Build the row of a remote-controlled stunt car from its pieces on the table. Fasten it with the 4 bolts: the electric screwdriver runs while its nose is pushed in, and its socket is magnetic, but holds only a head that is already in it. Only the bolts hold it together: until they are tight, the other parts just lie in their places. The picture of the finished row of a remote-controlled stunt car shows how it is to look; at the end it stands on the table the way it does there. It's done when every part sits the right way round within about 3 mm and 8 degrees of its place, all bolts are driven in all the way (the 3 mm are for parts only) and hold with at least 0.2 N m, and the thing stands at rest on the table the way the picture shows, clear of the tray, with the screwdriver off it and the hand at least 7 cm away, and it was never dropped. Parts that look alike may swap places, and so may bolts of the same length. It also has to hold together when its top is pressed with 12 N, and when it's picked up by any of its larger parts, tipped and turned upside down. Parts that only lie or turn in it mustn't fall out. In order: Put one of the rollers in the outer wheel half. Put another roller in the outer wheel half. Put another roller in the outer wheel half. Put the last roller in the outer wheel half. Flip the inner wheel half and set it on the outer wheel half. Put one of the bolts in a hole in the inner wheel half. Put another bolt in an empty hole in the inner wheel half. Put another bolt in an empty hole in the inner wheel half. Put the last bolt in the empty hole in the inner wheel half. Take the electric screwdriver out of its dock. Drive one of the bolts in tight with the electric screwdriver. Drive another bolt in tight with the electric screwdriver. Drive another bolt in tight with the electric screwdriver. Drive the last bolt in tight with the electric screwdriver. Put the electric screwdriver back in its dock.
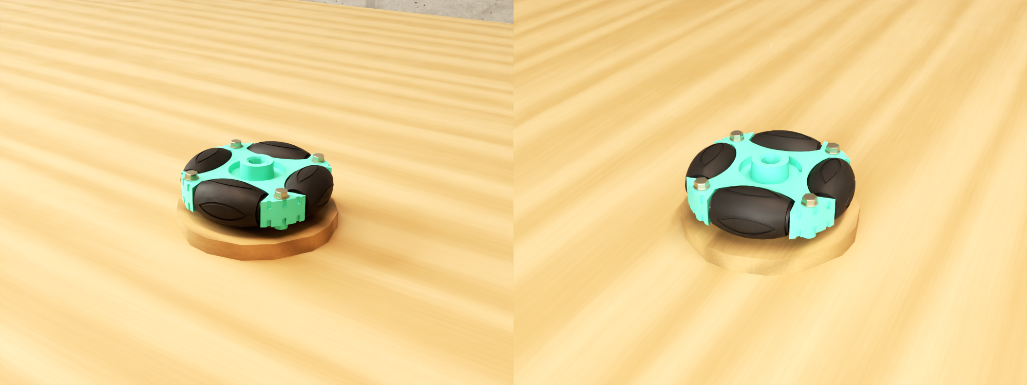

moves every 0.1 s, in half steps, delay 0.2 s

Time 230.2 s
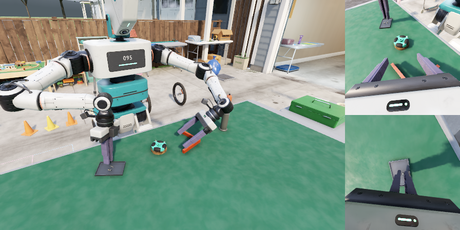C529 R432632393496599486527515595013e360558394 L511628430425565484480500598103e545563510

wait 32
R500502500
R499514502
R500524503
R502524501
R500520500
R498514499
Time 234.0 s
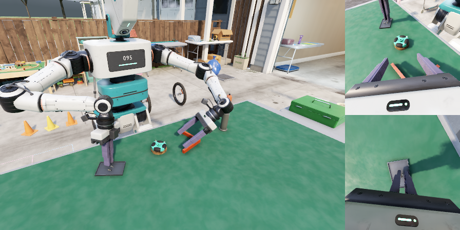C529 R432636394496599486527515595013e360560394 L511628430425565484480500598103e545563510

R500510497
hold
hold
R500504500500500500497
hold
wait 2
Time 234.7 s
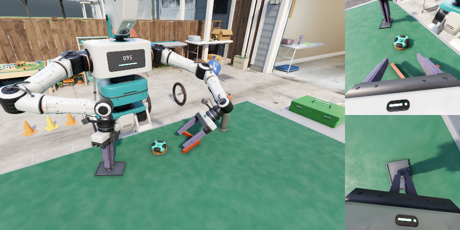C529 R432638394496599486527514595013e360561394 L511628430425565484480501598103e545563510

R500502497498500499497
hold
R498502496500500500497
hold
hold
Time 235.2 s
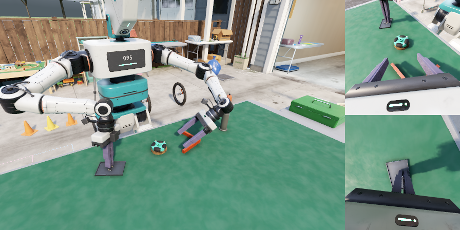C529 R432638394497599486527514595006e360561395 L511628430425565484480500598103e545563510

R500502497499500502507
hold
hold
hold
hold
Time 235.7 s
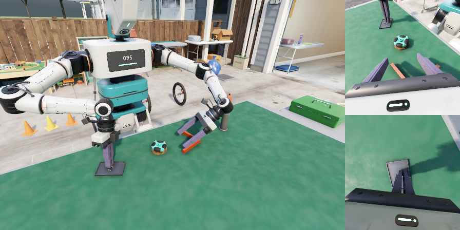C529 R432638394496599486526514595006e360561394 L511628430425565484480500598103e545563510

R498502499
hold
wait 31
R498488499
R498470499503502500500
R508460506512510497500
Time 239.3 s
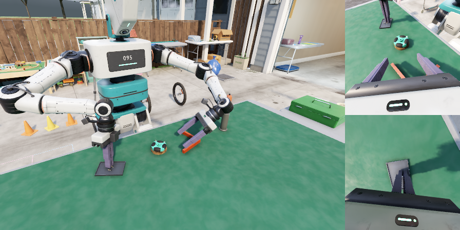C529 R432638394496599486526514595006e360561394 L511628430425565484480500598103e545563510

R518462516524520496500
R528470522536532495500e516490495
R539476528548542494500
R545480530552548495500
R546482528552550495500
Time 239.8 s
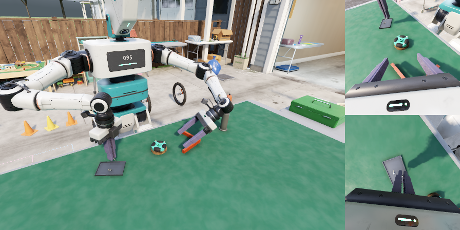C529 R436629397499600509545493589006e361558394 L511628430425565484480500598103e545563510

R549484528551550496500
R550484526551550499500
R550486526550552501500
R550488524549552502500
R548488522548552504500
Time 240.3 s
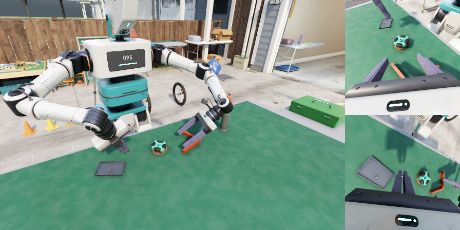C529 R450624405516584552578456545006e367563394 L511628430425565484480500598103e545563510

R551488519549554505500
R551490519549552505500
R552492518549552508500
R553492516549552508500
R552490515549552508500e477524513
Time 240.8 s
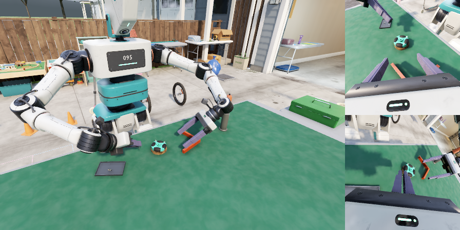C529 R465621411548552571586458473006e366573397 L511628430425565484480500598103e545563510

R549490512548550510500
R548494510547546511500
R547496511537536508500
R547502514525524504500
R546510516513514503500
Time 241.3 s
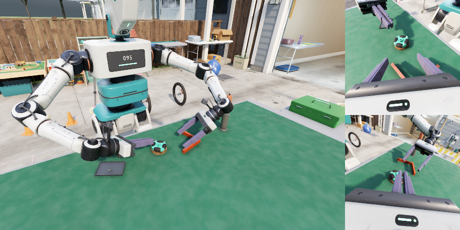C529 R477619414572530562568486428006e362579400 L511628430425565484480500598103e545563510

R545516514
R531524512
R515528507
R503526502
R501520498
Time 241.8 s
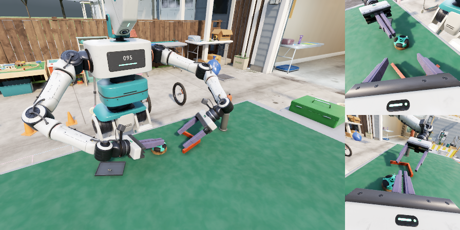C529 R488623418577526558562493422006e368584402 L511628430425565484480500598103e545563510

R501510498
hold
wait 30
R500500500498500499500
R499502502495498494500
R498502503490496490500
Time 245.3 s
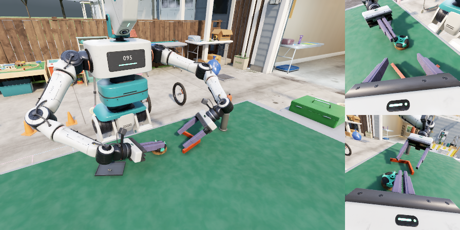C529 R489626418577526558562493422006e369586403 L511628430425565484480500598103e545563510

R499500504489496489500
R498500503489496489500
R499502502492498494500
R500506500
hold
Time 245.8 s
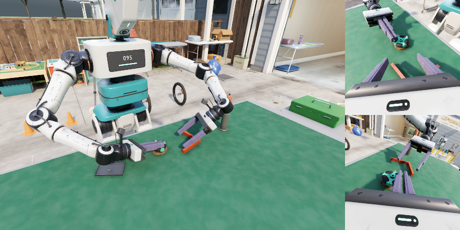C529 R488627418578524558563481425006e369588404 L511628430425565484480500598103e545563510

hold
R499502502
hold
R500502500
hold
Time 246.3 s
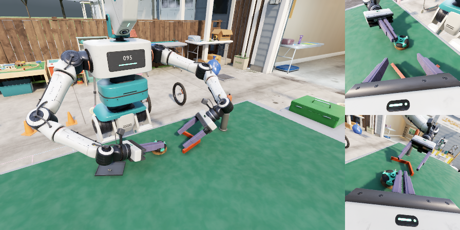C529 R488627419578525558563480425006e369588405 L511628430425565484480500598103e545563510

R500504500
hold
R500506500
hold
R499508502
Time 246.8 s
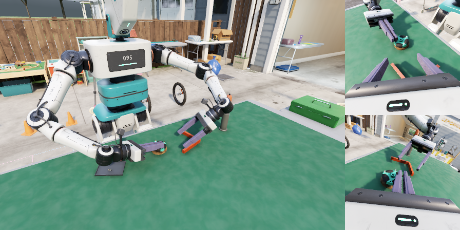C529 R488627419578524558563480425006e369589405 L511628430425565484480500598103e545563510

hold
hold
hold
hold
hold
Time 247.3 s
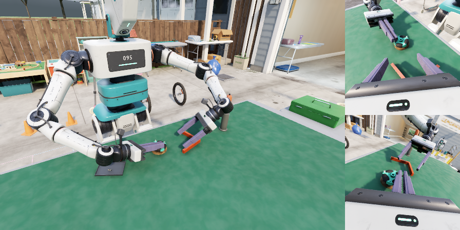C529 R488627419578524558562479425006e369589405 L511628430425565484480500598103e545563510

hold
hold
hold
hold
hold
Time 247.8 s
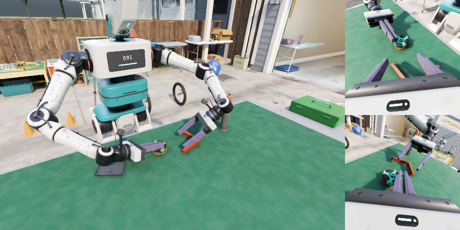C529 R488628419578524558562479425006e369589405 L511628430425565484480500598103e545563510

hold
hold
hold
hold
R498506499
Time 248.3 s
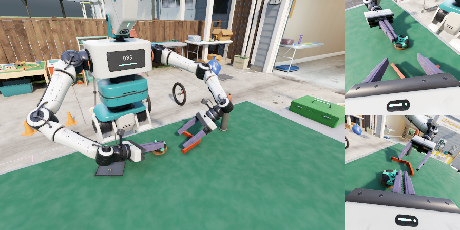C529 R488628419578524558562479425006e369589405 L511628430425565484480500598103e545563510

hold
hold
hold
hold
hold
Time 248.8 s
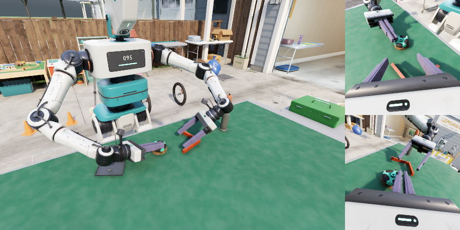C529 R488628419578524558563480425006e369589405 L511628430425565484480501598103e545563510

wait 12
R500502500497498500500
R501500498496498499500
hold
hold
hold
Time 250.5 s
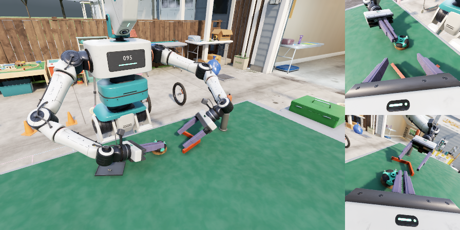C529 R488628419577525559563478426006e369589405 L511628430425565484480500598103e545563510

hold
hold
R500502500
hold
R500504500
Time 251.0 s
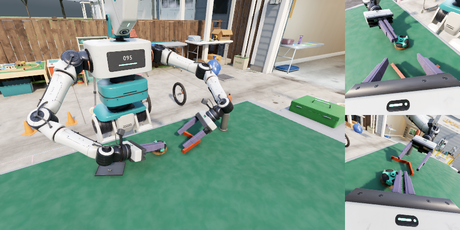C529 R488628418577525558563478426006e369589405 L511628430425565484480500598103e545563510

hold
hold
hold
hold
hold
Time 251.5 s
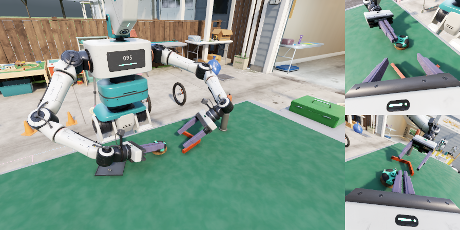C529 R488628419577525558563478426006e369589405 L511628430425565484480500598103e545563510

hold
hold
hold
hold
hold
hold
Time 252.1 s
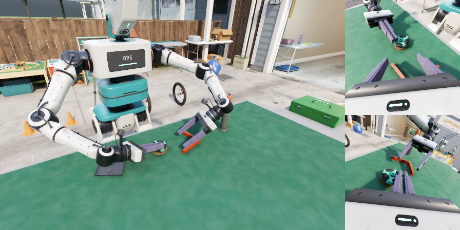C529 R488628418577525558563478426006e369589405 L511628430425565484480500598103e545563510

hold
hold
hold
hold
hold
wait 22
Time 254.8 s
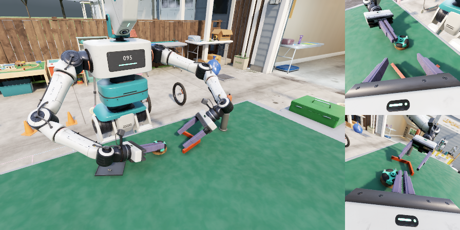C529 R488628418577525558563478426006e369589405 L511628430425565484480500598103e545563510

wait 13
R500502500
R500502500500500500514
R500502500500500500507
hold
hold
R500498500500500500497
R500482500
